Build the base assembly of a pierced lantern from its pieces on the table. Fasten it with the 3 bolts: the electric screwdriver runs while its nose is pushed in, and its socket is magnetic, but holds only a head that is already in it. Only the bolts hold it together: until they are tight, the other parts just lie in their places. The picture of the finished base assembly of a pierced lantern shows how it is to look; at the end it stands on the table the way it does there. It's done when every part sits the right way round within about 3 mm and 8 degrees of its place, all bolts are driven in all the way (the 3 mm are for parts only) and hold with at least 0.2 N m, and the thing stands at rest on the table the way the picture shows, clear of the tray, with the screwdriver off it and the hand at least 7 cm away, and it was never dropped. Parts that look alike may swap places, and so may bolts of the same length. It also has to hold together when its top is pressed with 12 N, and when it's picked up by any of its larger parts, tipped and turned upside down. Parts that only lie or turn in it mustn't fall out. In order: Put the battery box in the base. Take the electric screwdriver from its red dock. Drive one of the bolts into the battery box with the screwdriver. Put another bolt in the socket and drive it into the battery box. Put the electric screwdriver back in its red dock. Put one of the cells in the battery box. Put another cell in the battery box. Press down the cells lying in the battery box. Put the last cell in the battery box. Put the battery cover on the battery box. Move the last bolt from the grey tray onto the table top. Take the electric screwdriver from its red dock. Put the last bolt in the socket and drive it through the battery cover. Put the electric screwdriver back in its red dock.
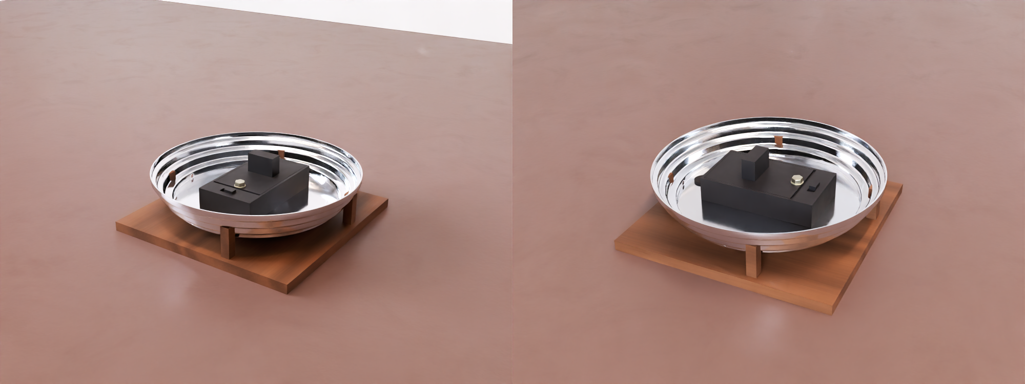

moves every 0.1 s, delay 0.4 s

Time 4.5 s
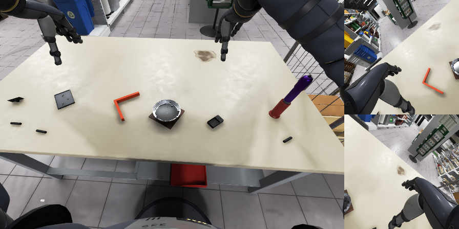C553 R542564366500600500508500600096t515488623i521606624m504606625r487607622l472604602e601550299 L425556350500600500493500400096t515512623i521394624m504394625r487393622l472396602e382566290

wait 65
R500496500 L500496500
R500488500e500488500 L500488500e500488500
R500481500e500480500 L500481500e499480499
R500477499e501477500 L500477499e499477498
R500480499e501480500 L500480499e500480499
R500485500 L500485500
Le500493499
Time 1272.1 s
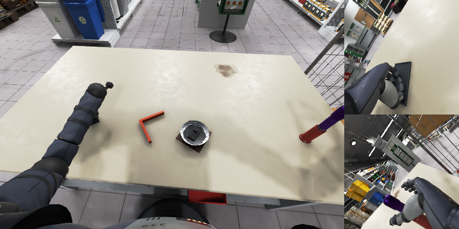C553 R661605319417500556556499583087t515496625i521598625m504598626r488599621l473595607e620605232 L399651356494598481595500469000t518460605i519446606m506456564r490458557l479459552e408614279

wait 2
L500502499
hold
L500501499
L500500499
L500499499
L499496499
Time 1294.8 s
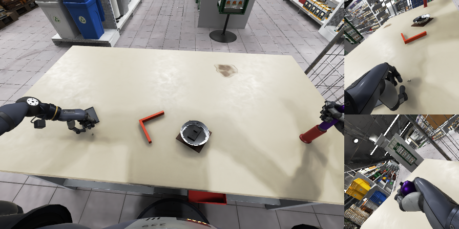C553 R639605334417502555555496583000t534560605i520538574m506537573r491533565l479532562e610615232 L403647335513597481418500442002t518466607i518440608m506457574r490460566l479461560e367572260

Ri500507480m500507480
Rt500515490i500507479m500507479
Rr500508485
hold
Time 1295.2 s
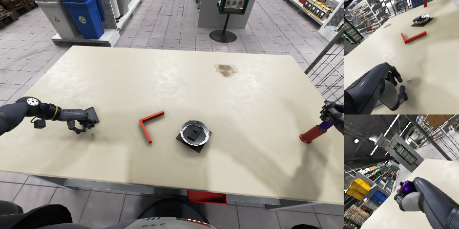C553 R639605334417501555555496583000t534559606i520537573m505537573r491532565l479531562e610615232 L403647335513597481418500442002t518466607i518440608m506457574r490460566l479461560e367572260

Rt500515490i501507479
Ri501507478m500507479
hold
Rm501507478
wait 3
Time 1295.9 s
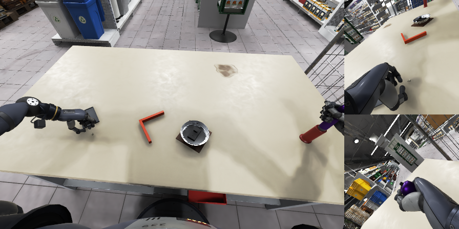C553 R639605334417501555555496583000t533560605i520537573m505536572r491532565l479531562e610615232 L403647335513597481418500442002t518466607i518440608m506457574r490460566l479461560e367572260

hold
hold
hold
Rt501514491
hold
Rm500508478l500510485
hold
hold
Rt500514492
Rl499510485
Ri500508479
hold
hold
Rl499510486
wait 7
R501499497
R501496497i501508478
R500488497
R500479497
R501470498e515486488
R502463500
R500458500
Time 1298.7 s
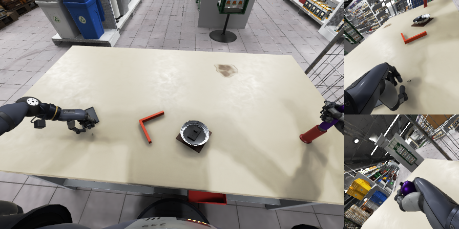C553 R639604334417501555555496583000t533559606i520536573m505535572r491532565l479531561e610615231 L402647335513597481418500442002t518466607i518440608m506457574r490460566l479461560e367572260

R497456499497501498500
R488460500497499500500t501515490
R479465502498497503500
R468473505499495506500
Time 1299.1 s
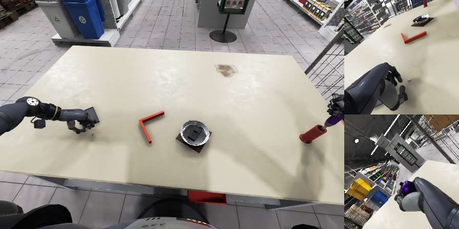C553 R639591335417502555555497583000t533559606i520536573m505535572r491532564l479531561e615610229 L403647335513597481418500442002t518466607i518440608m506457574r490460566l479461560e367572260

R459480507500494508500e498502499
R454488507501493509500m501508479r500509487
R452493507502492510500
R451496507502492510500l499511488
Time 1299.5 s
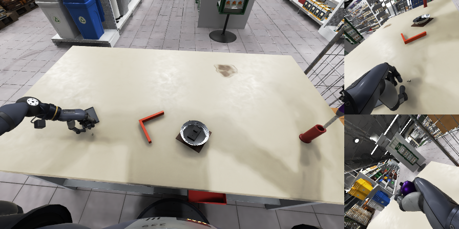C553 R632576336415499553553500585000t533559606i520536573m505535571r491532564l479530561e617608229 L403647336513597482418500442002t518466607i518440608m506457574r490460566l479461560e367572260

R450497508502492510500t500514491e486512506
R448498508502492510500
R446497508502492510500
R445498508501492510500i502508479
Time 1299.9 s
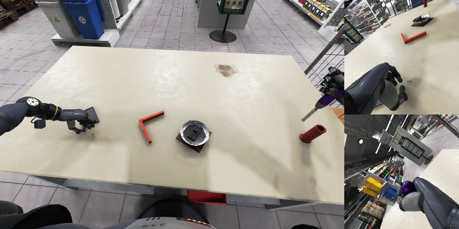C553 R614571338411487544544504590000t534559605i520536573m505535571r491532564l479530561e614611230 L403647336513597481418500442002t518466607i518440608m506457574r490460566l479461560e367572260

R446499509501492511500
R447499509502492511500r499509488
R448500510502492510500
R448501510501492510500i501508479
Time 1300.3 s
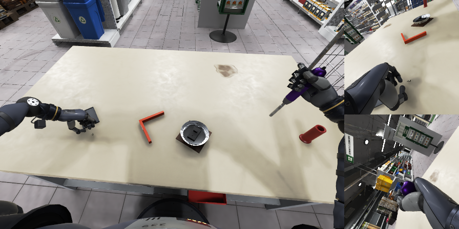C553 R588569342410469531530508595000t533560605i520536573m505535571r491532564l479531561e604619235 L403647336513597481418500442002t518466607i518440608m506457574r490460566l479461560e367572260

R448501509501492510500
R448502507502493510500
R448502507502493510500r500509488
R449502507501492510500e468507514
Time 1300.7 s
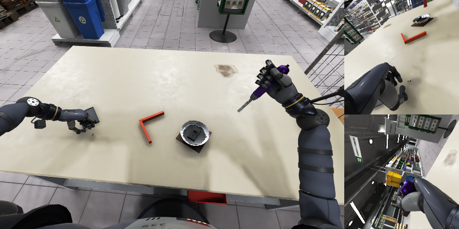C553 R565569346413453519517509598000t534560605i520536573m506535571r491532564l479531561e591626242 L403647336513597481418500442002t518466607i518440608m506457574r490460566l479461560e367572260

R451501507501492510500l499511489e480502514
R458503507501494508500e487500512
R466505506501495506500e488499511
R476505504501496505500e489499507
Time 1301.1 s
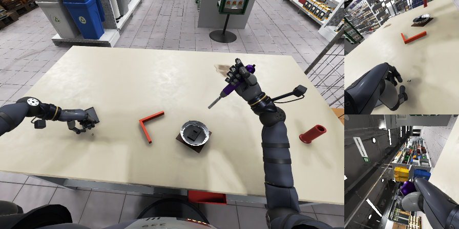C553 R543569350421439507504507600000t534560605i520536572m506535571r491532564l479531561e575630249 L403647336513597481418500442002t518466607i518440608m506457574r490460566l479461560e367572260

R483503502
R491502501500499501500
hold
hold
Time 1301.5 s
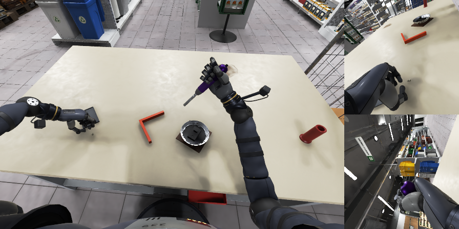C553 R526571353429430499493505600000t534560605i520536572m506535571r491532564l478531561e568630254 L403647336513597481418500442002t518466607i518440608m506457574r490460566l479461560e367572260

Rr499509489
R500499499500500499500
hold
hold
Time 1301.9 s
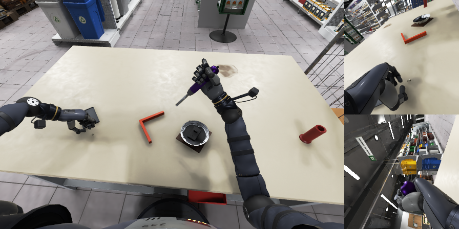C553 R523572353430428497492504600000t534560605i520536572m506535571r491532564l478531561e566630254 L403647336513597481418500442002t518466607i518440608m506457574r490460566l479461560e367572260

Ri501508479l498510489
hold
hold
Rl499510489
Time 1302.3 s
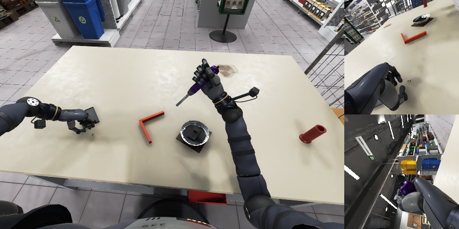C553 R523572353430429498492505600000t533560605i519536572m506535571r491532564l478531561e567630254 L403647336513597481418500442002t518466607i518440608m506457574r490460566l479461560e367572260

hold
Rr500509489
hold
Rl500510488
Ri500508479
hold
hold
Ri501508479r500509488
hold
hold
hold
hold
hold
hold
Rr499509488l499510489
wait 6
Ri502508479
hold
hold
hold
Ri501508479
Rr500509488
hold
hold
hold
Rm500508480 L501500499500502500500
Rt501514492 L503501498500505500500
L506502498500509500500
L509504497500514500500
L510505496500516501500
L509506495500515501500
Rt500515490 L507506496500511500500
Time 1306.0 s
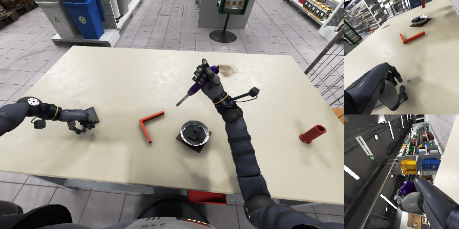C553 R523572353430429498492505600000t534559606i520536572m505535571r491532564l478531561e567630254 L403647335512597481416500447002t518466607i518440608m506457574r490460566l479461560e368573262

L504506498500506500500
L501505499
hold
hold
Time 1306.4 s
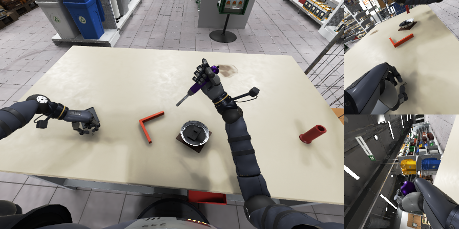C553 R523572353430429498492505600000t534559606i520536572m505535571r491532564l478531561e567630254 L407649333507597479407499464002t518466607i518440608m506457574r490460566l479461560e370576265

hold
hold
hold
hold
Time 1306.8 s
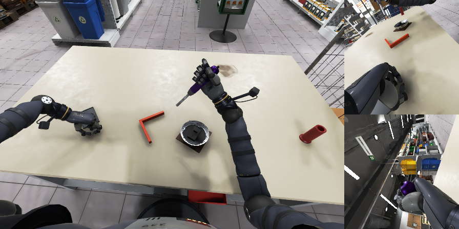C553 R523572353430429498492505600000t534560606i520536572m505535571r491532564l478531561e567630254 L408651333506597478405499469002t518466607i518440608m506457574r490460566l479461560e371578266

hold
L500500500
L500502500
Rm501508480r499509488 L500504500
L500504500
R500499500 Lt499500500
L500503499
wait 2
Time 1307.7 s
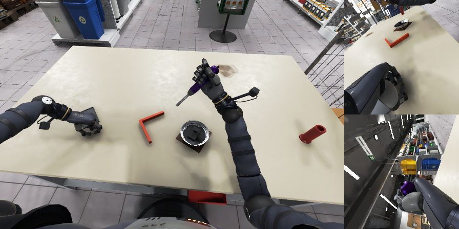C553 R523572353430429497492504600000t534560606i520536572m505535571r491532564l478531561e566630254 L408652333507597479405500469002t518466606i518441608m506457574r490460566l479461560e371579267

L500502499
Li500499500
hold
Le502507499
Rl500510488 Lt499500501
Ri500508479 Lt499499501i499501501
Lt500499500i500501500
Rr500509488 L500503499t500497499i500503499m500500497r500499498l500500498
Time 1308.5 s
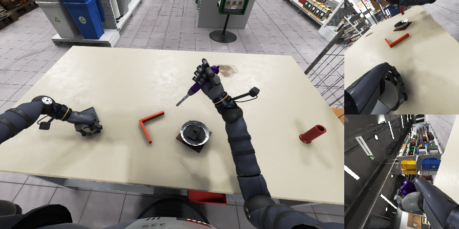C553 R523572353430429498492504600000t534560606i520536572m506535571r491532564l478531561e567630254 L408652333506597479405499469002t518465606i518440607m506457574r490460566l479461560e372579266

Rt500514491i501508479 L500504499i501504498r500500497
Lm500500497l501500497
Lm500500497r500500497
L501503499t500498500i500501500m500500497r500500497l501499497
Rl499510489 Lm500500497r500500497
